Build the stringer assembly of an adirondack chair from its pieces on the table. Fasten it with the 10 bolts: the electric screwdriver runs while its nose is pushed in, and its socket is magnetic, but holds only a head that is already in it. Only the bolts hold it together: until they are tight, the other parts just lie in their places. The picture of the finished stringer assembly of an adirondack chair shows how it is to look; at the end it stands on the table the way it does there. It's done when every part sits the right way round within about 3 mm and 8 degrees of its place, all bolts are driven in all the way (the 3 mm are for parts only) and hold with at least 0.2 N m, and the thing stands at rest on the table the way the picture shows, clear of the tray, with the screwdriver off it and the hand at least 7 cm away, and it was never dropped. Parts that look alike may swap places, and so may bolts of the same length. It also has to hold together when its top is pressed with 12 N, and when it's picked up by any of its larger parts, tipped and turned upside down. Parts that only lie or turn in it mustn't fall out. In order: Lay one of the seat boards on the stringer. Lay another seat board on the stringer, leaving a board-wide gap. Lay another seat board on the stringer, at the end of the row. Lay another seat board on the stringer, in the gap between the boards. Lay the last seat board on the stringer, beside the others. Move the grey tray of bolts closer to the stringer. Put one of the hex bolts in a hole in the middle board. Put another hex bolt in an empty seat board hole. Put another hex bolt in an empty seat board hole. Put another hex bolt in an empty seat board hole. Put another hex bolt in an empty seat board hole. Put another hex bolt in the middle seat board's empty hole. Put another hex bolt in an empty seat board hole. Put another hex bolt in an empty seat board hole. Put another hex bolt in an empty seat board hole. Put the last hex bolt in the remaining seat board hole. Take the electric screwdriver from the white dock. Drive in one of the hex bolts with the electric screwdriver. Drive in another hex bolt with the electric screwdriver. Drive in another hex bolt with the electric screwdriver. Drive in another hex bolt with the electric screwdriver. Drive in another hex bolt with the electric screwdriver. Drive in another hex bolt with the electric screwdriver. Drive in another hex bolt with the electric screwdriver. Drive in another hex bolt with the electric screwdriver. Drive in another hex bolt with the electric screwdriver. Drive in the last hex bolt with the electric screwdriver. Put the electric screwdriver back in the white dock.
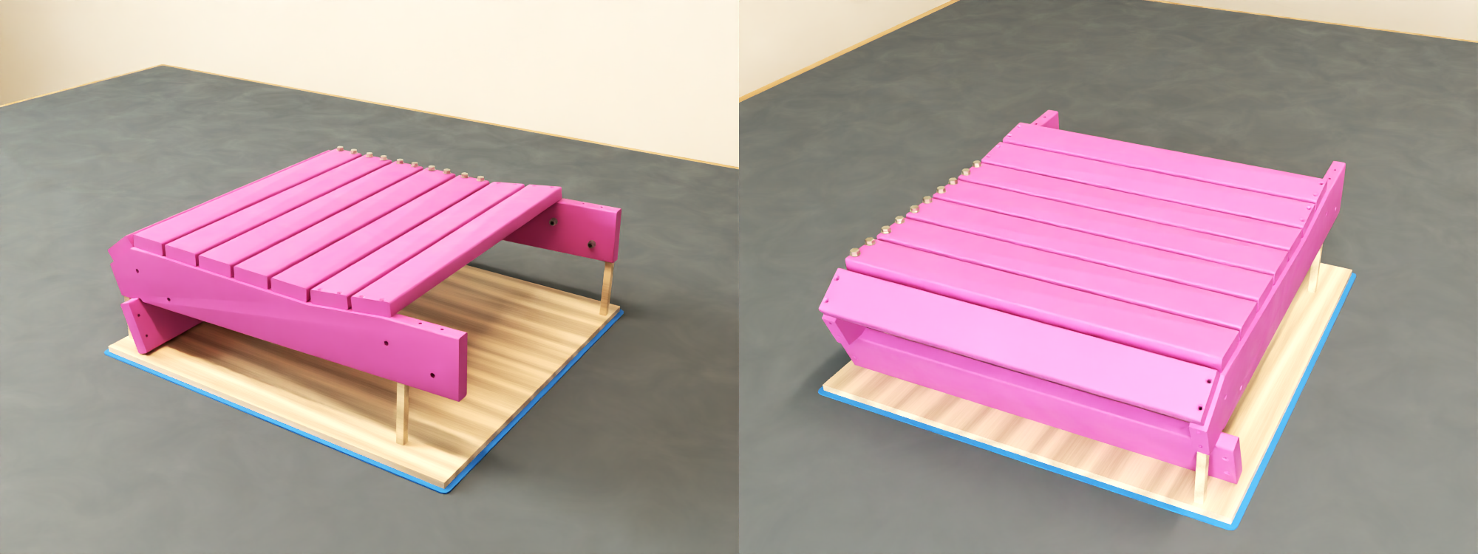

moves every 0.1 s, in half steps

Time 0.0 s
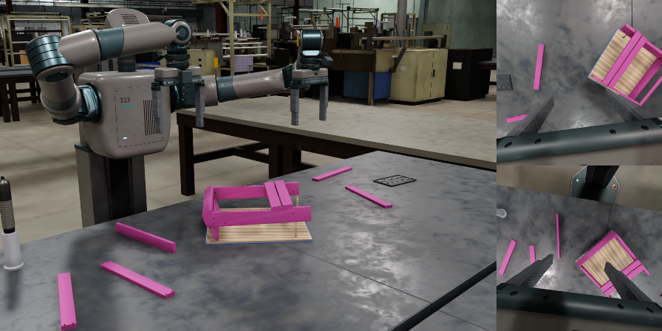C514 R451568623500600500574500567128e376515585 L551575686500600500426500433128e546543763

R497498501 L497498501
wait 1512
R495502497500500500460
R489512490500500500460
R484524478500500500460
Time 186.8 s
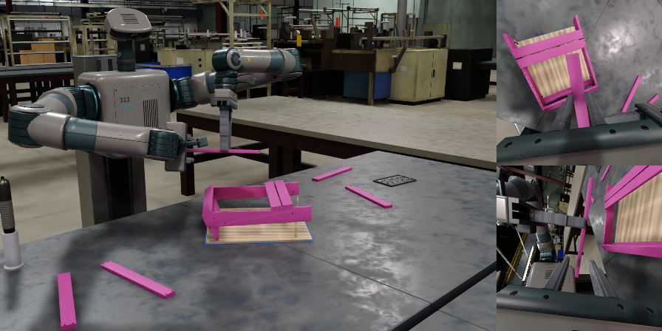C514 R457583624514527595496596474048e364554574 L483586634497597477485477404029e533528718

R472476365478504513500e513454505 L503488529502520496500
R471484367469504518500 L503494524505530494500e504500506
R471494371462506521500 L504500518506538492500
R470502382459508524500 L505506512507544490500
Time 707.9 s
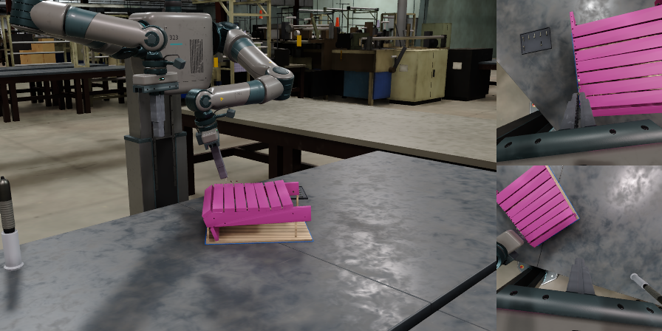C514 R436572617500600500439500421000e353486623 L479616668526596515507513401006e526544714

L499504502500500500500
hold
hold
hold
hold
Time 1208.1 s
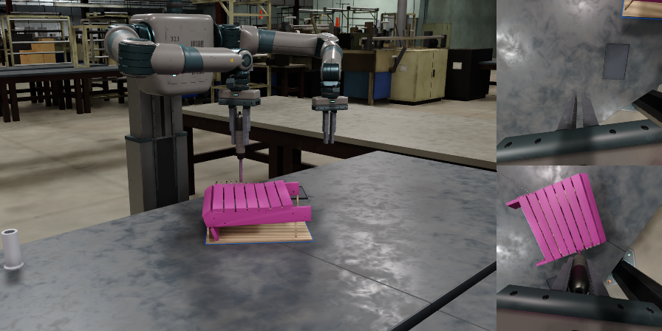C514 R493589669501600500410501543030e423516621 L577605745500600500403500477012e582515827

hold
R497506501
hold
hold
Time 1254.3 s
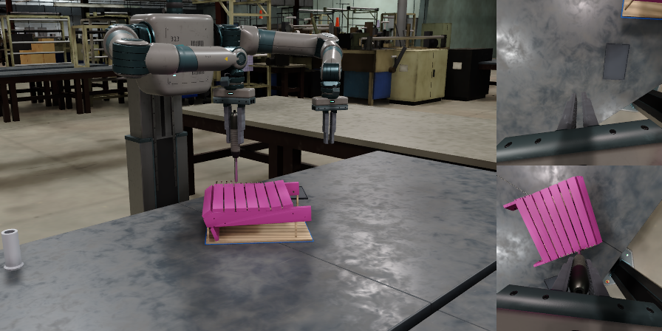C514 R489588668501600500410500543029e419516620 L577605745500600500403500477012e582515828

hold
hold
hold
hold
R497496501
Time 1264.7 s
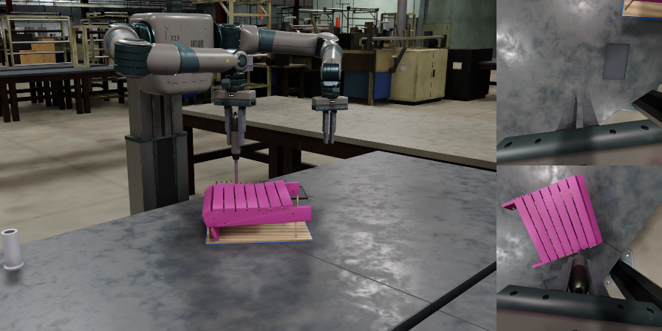C514 R489589669500600500410500543030e420516620 L577605745500600500403500477012e582515827

hold
hold
hold
hold
hold
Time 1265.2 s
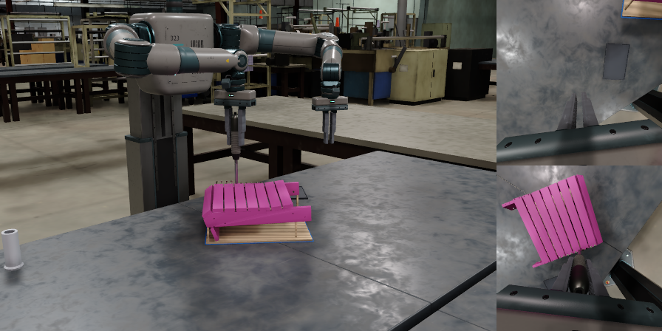C514 R489589669500600500410500543030e420516620 L577605745500600500403500477012e582515827

hold
hold
hold
hold
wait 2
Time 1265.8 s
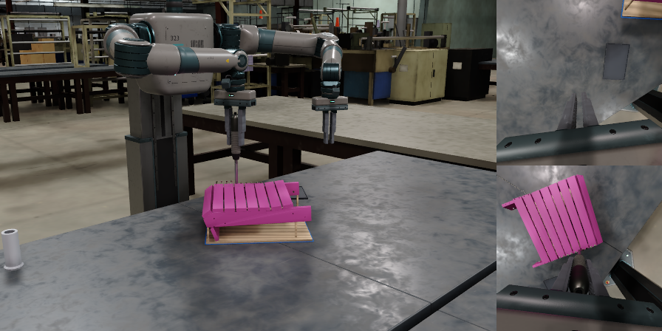C514 R489589669500600500410500543030e420516620 L577605745500600500403500477012e582515827

hold
hold
hold
hold
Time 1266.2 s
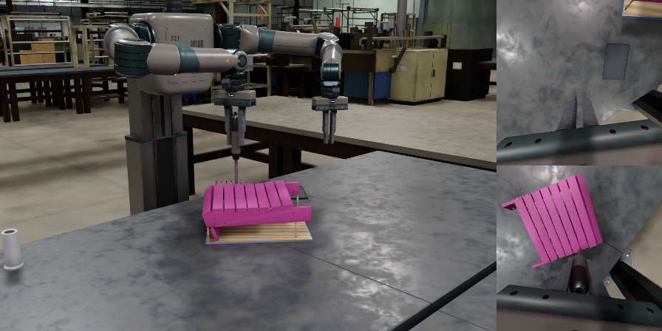C514 R489589669500600500410500543030e420516620 L577605745500600500403500477012e582515827

hold
hold
hold
hold
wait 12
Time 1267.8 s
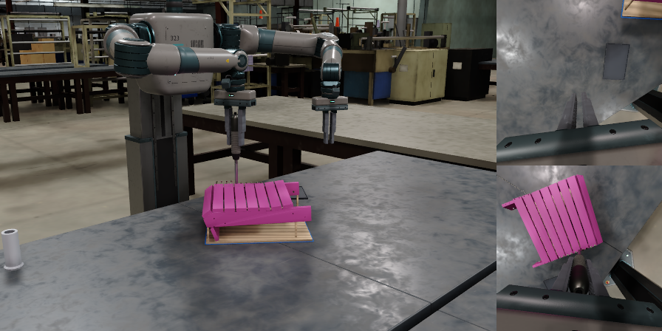C514 R489589669500600500410500543030e420516620 L577605745500600500403500477012e582515827

hold
hold
hold
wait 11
R498498499
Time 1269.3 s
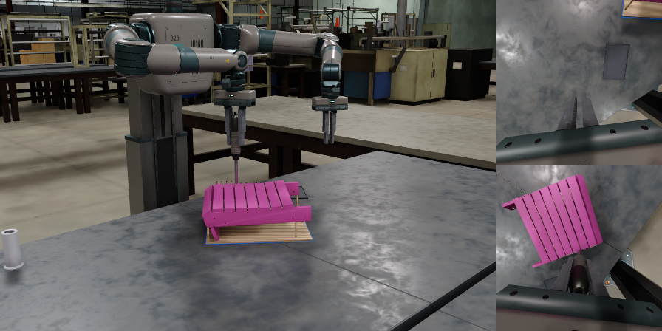C514 R489589669500600500410500543030e420516620 L577605745500600500403500477012e582515827

R497490501
R496482500
R496474500
R491470500
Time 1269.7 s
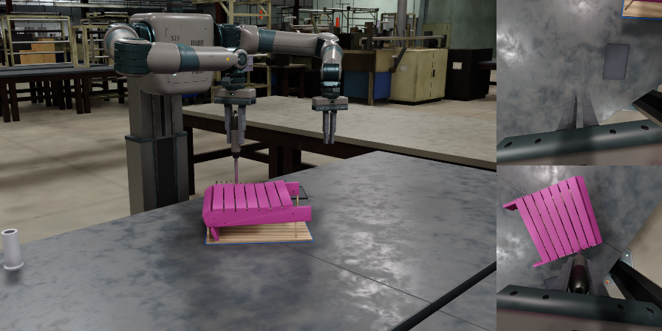C514 R489587669500600500410500543030e420516620 L577605745500600500403500477012e582515827

R484478501
R476488499
R474494498
R476498499
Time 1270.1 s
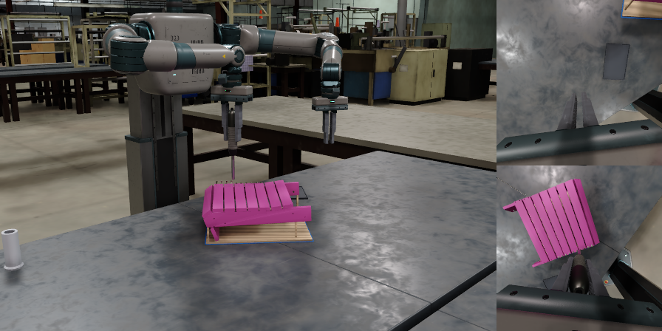C514 R486586668500600500410500543030e418514619 L577605745500600500403500477012e582515827

R484502501
R489506504
R494508504
R496508503
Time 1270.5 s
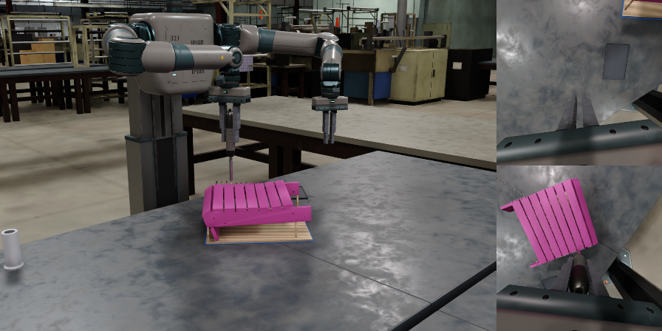C514 R485587669500600500410500543030e417515619 L577605745500600500403500477012e582515827

R496506503
hold
hold
hold
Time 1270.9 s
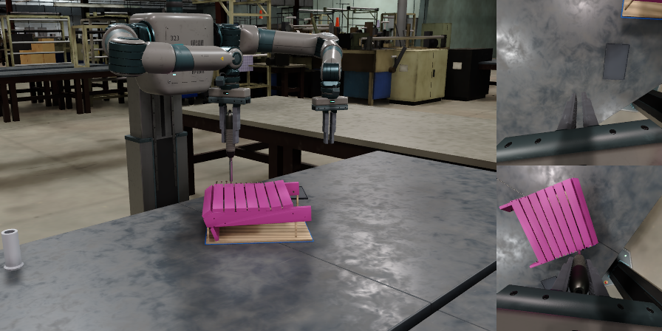C514 R485587669500600500410500543030e417516619 L577605745500600500403500477012e582515827

hold
hold
hold
hold
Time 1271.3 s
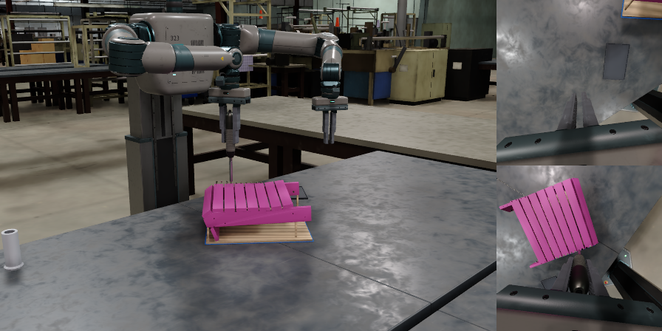C514 R485587669500600500410500543030e417516619 L577605745500600500403500477012e582515827

hold
hold
hold
hold
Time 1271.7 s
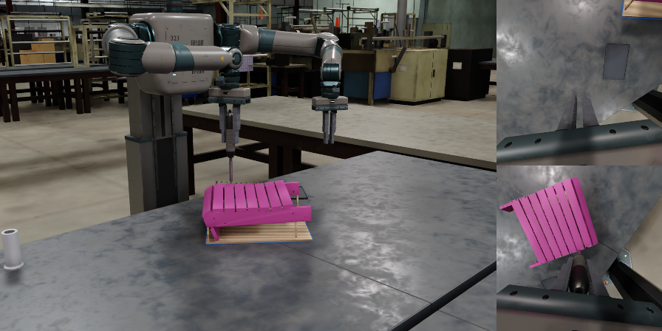C514 R485587669500600500410500543030e417516619 L577605745500600500403500477012e582515827

hold
hold
hold
hold
hold
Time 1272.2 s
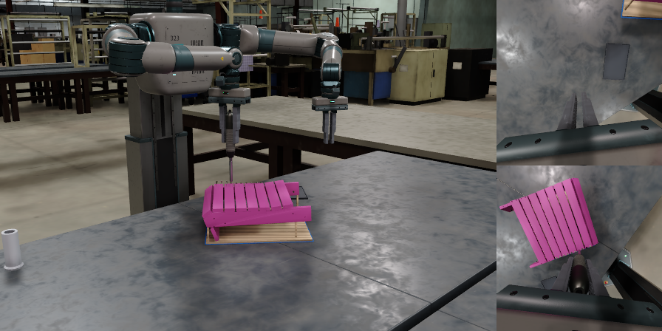C514 R485587669500600500410500543030e417516619 L577605745500600500403500477012e582515827

hold
hold
hold
hold
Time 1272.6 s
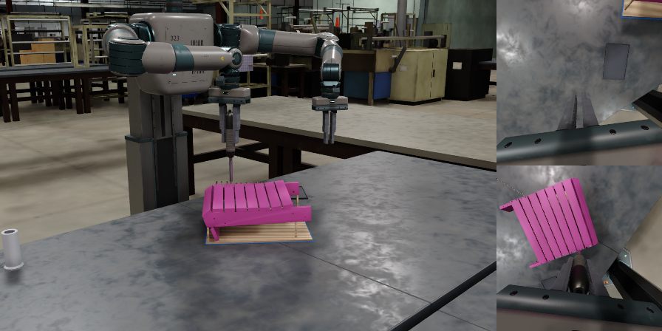C514 R485587669500600500410500543030e417516619 L577605745500600500403500477012e582515827

hold
hold
hold
hold
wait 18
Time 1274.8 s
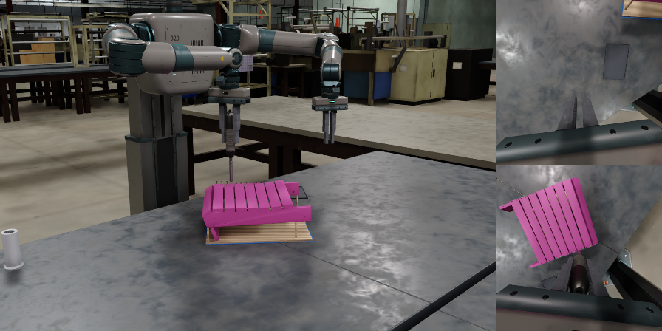C514 R485587669500600500410500543030e417516619 L577605745500600500403500477012e582515827

hold
hold
hold
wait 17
R498504499
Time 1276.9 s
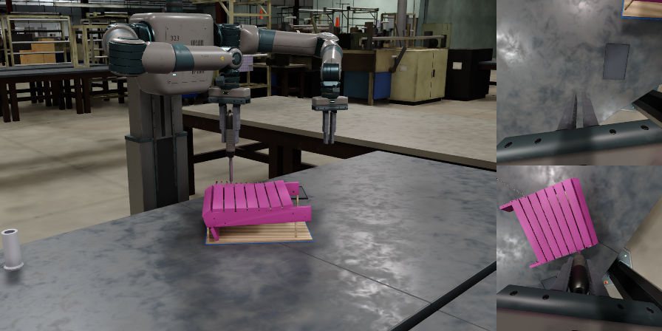C514 R485587669500600500410500543030e417516619 L577605745500600500403500477012e582515827

hold
R498506499
hold
hold
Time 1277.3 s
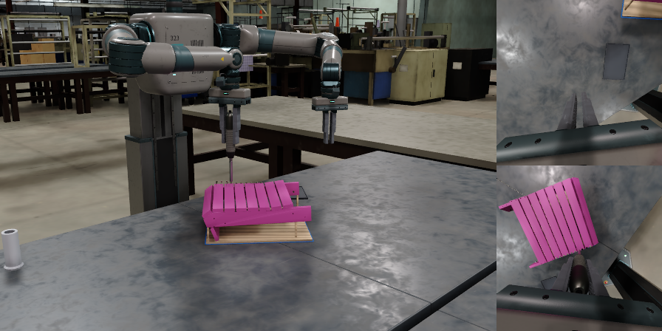C514 R485588669500600500410500543030e417516619 L577605745500600500403500477012e582515827

hold
hold
hold
hold
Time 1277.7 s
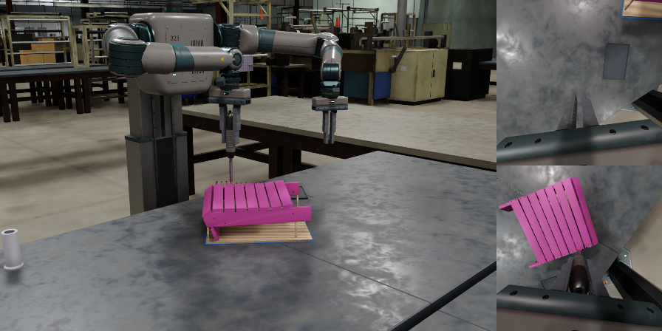C514 R485588669500600499410500543030e417516619 L577605745500600500403500477012e582515827

R498502499
R499496502
R499494502
R497494501
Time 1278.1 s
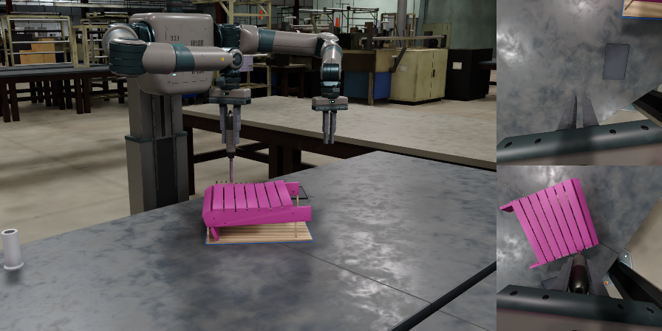C514 R485588668500600499410500543030e417516619 L577605745500600500403500477012e582515827

R497494501
hold
hold
hold
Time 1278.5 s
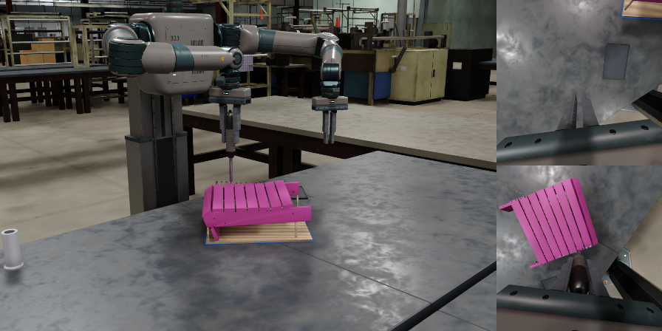C514 R485587669500600500410500543030e417516619 L577605745500600500403500477012e582515827

hold
hold
hold
hold
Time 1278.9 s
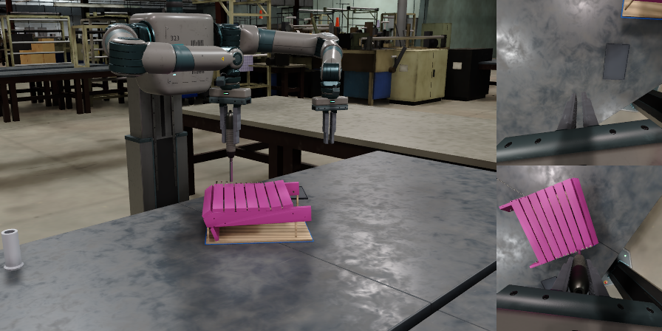C514 R485588669500600500410500543030e417516619 L577605745500600500403500477012e582515827

hold
hold
hold
hold
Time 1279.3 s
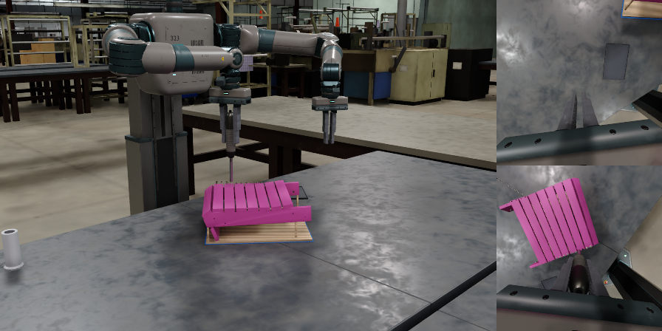C514 R485588669500600500410500543030e417516619 L577605745500600500403500477012e582515827

hold
hold
hold
hold
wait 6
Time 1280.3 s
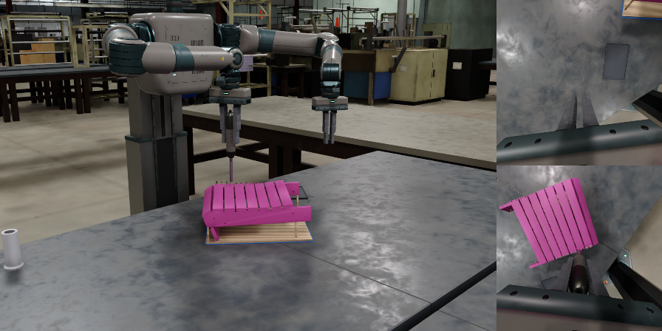C514 R485588669500600500410500543030e417516619 L577605745500600500403500477012e582515827

hold
hold
hold
hold
hold
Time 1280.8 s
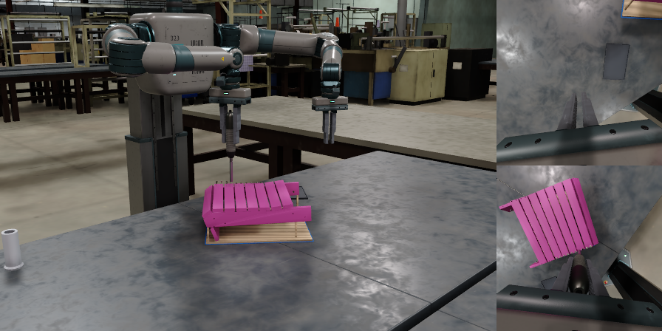C514 R485588669500600500410500543030e417516619 L577605745500600500403500477012e582515827

hold
hold
hold
hold
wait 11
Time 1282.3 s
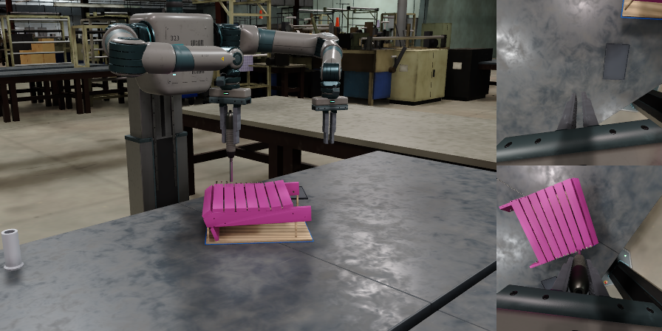C514 R485588669500600500410500543030e417516619 L577605745500600500403500477012e582515827

hold
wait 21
R496496500
hold
hold
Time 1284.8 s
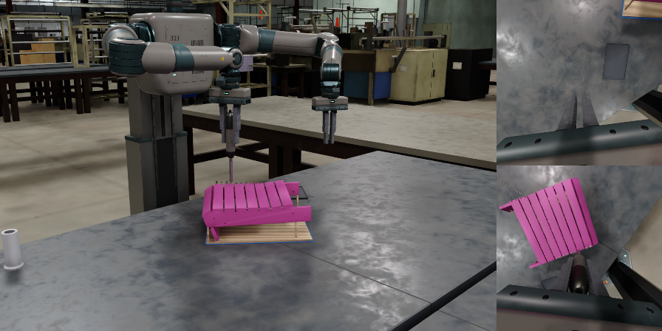C514 R485588668500600500410500543030e417516619 L577605745500600500403500477012e582515827

R496498500
hold
R497500501
hold
R498498504
R496498503
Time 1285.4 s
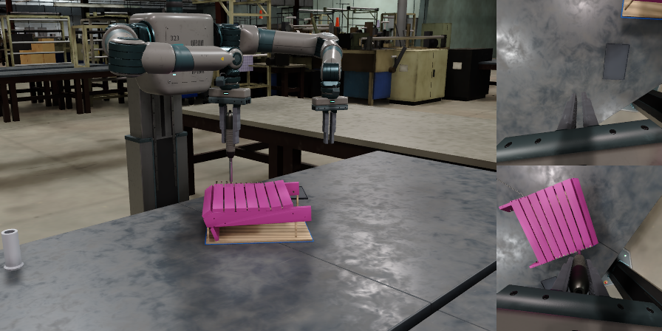C514 R485588669500600500410500543030e417516619 L577605745500600500403500477012e582515827

R496498500
R496498498
R497498496
hold
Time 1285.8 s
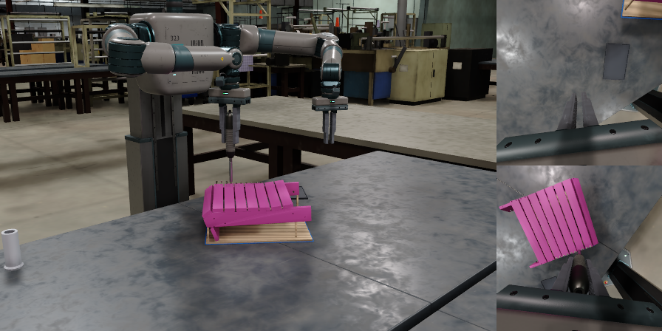C514 R485588668500600500410500543030e416516619 L577605745500600500403500477012e582515827

R498500499
R498504499
R497508501
hold
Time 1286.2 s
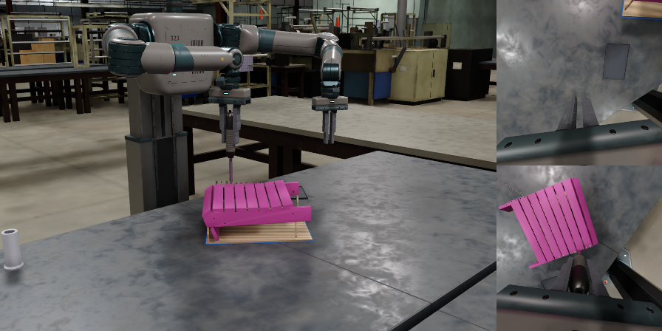C514 R485588668500600500410500543030e416516619 L577605745500600500403500477012e582515827

R497508501
hold
hold
hold
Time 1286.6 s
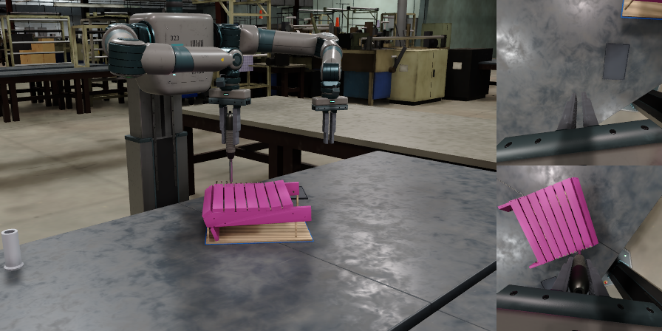C514 R485588668500600500410500543030e417516619 L577605745500600500403500477012e582515827

R498506499
R497506501
hold
hold
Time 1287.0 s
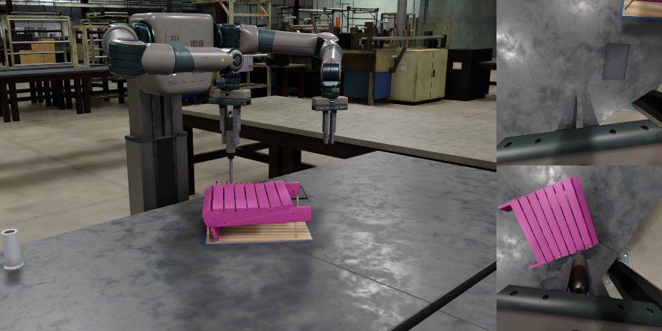C514 R485589668499600500410500543030e417516619 L577605745500600500403500477012e582515827

hold
R496504500
hold
R496506500
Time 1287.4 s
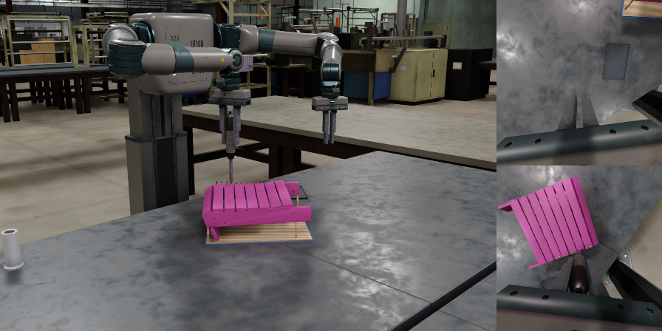C514 R485589668500600500410500543030e417516619 L577605745500600500403500477012e582515827

hold
hold
hold
R497506501
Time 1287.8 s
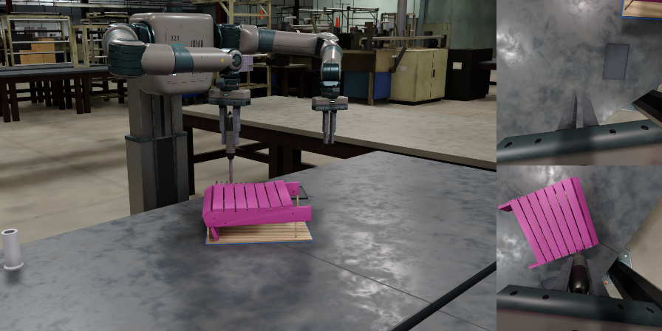C514 R485589668500600500410500543030e416517619 L577605745500600500403500477012e582515827

hold
hold
R497506501
hold
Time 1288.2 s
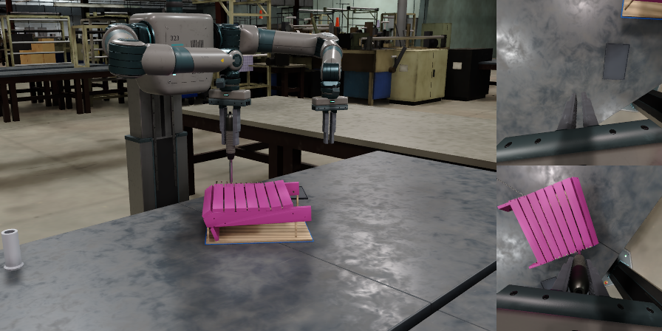C514 R485589669500600500410500543030e417517619 L577605745500600500403500477012e582515827

R498506499
hold
hold
hold
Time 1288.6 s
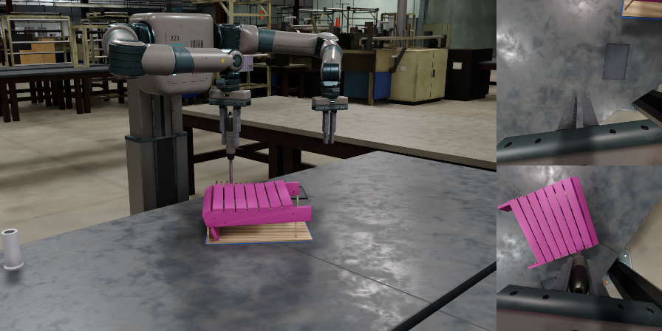C514 R485589668499600500410500543030e417517619 L577605745500600500403500477012e582515827

hold
R498506499
hold
hold
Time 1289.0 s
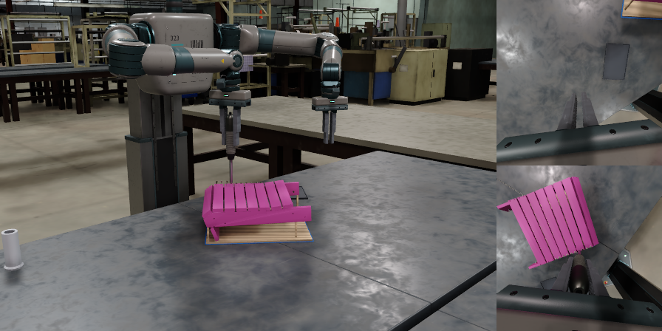C514 R485589668499600500410499543030e417517619 L577605745500600500403500477012e582515827

hold
hold
R497506501
hold
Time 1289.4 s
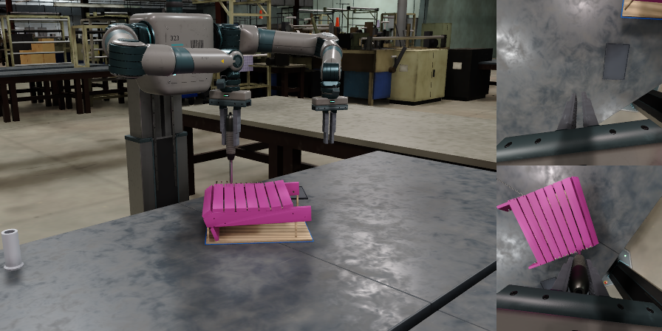C514 R485589668499600500410499543030e417517619 L577605745500600500403500477012e582515827

hold
R496504500
hold
hold
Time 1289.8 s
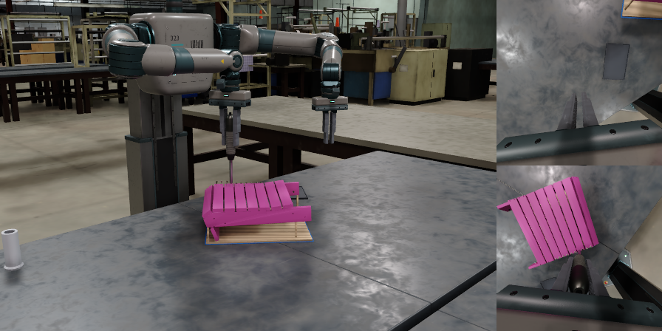C514 R485589668500600500410500543030e417517619 L577605745500600500403500477012e582515827

hold
R497506501
hold
hold
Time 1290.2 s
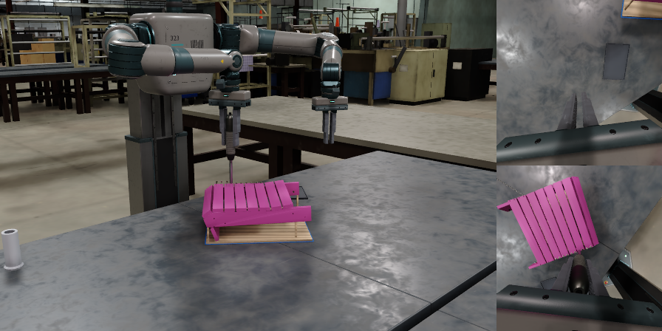C514 R485590668500600500410500543030e417517619 L577605745500600500403500477012e582515827

hold
hold
hold
hold
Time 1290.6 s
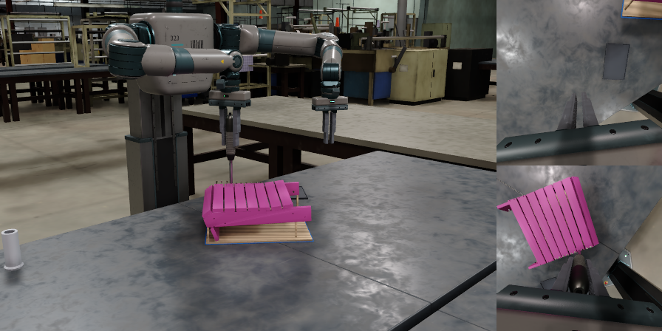C514 R485590669500600500410500543030e417517619 L577605745500600500403500477012e582515827

hold
hold
hold
R497506501
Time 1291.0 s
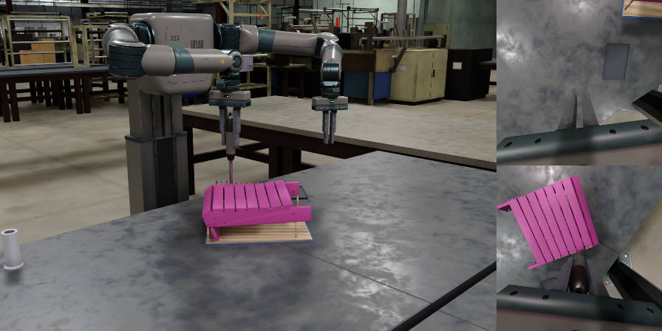C514 R485590669500600500410500543030e417517619 L577605745500600500403500477012e582515827

hold
hold
hold
R498506499
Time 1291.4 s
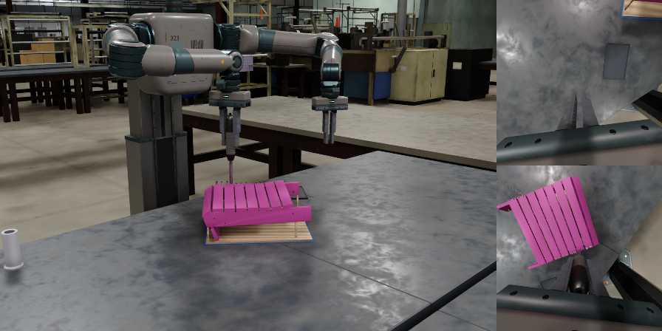C514 R485590669500600500410500543030e417517619 L577605745500600500403500477012e582515827

hold
hold
hold
hold
